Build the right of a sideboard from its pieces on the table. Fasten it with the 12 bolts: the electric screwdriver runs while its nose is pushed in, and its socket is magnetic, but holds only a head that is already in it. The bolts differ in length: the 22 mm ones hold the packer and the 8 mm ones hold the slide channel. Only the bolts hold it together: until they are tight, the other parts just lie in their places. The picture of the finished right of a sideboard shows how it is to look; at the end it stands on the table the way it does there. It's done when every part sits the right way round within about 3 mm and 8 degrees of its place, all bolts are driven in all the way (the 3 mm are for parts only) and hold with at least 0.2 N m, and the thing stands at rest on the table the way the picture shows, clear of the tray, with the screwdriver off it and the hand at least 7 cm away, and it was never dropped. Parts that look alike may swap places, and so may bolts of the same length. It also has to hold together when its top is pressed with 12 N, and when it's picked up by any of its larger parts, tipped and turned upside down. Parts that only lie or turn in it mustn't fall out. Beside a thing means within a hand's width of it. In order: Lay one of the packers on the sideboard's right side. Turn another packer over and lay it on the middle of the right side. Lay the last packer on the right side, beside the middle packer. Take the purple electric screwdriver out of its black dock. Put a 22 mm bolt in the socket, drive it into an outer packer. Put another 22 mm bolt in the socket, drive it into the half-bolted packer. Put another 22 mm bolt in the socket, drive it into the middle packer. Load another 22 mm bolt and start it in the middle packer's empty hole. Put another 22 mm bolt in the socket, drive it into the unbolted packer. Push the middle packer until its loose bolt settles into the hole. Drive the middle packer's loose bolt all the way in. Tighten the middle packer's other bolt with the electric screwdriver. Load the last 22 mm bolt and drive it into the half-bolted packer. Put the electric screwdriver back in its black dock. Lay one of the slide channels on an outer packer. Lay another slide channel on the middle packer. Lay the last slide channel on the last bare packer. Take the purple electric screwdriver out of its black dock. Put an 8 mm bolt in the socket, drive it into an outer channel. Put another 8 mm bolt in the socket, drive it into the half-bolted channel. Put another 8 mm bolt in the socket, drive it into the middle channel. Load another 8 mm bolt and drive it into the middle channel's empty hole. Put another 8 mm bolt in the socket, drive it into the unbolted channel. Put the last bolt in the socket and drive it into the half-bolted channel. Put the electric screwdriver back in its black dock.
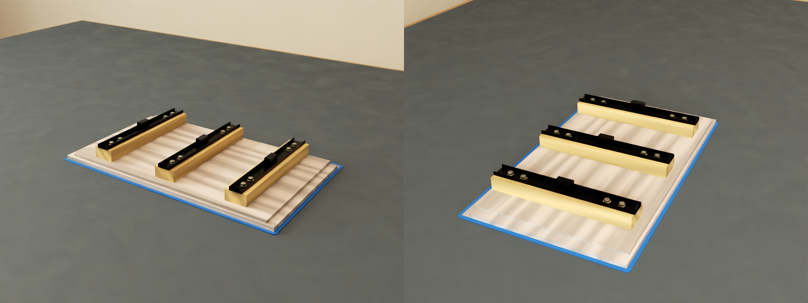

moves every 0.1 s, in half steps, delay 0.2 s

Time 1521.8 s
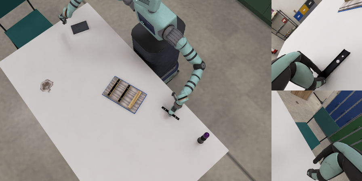C570 R316957580500600500415500553008t513524604i513554605m505537562e394876600 L542973375501600502563497578000t513471604i514453604m505463561e596929455

hold
Lm500500497
Lm500500497
hold
Lm500500498
hold
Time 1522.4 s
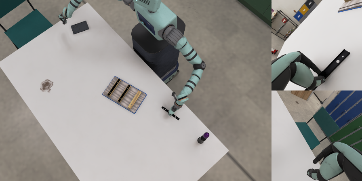C570 R316957580500600500415500553008t513524604i513554605m505537562e393876600 L542973375501600502563497578000t513470604i514453604m505463555e596929455

hold
hold
hold
hold
hold
hold
hold
hold
hold
hold
hold
Lt501496499
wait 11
L501490502
L501470502
L493454504500504500500
L475448512500516500500e505480484
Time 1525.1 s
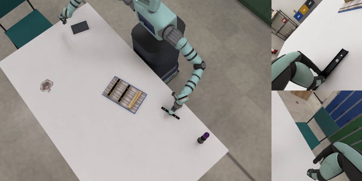C570 R316957580500600500415500553008t513524604i513554605m505537562e393876600 L542971375501600502563497578000t514470604i514453604m505463555e597928455

L453454522500530500500
L432470529500542500500t499497499
L418484533501550502500
L412490531501552502500e464502461
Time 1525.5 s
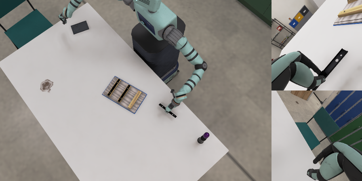C570 R316957580500600500415500553008t513524604i513554605m505537562e394876600 L531962379502600502578497562000t514469604i514453604m505463555e597924450

L410490532501554502500
L409490533501554502500
L409488533500554500500t500497499
L408486536501554502500e432506453
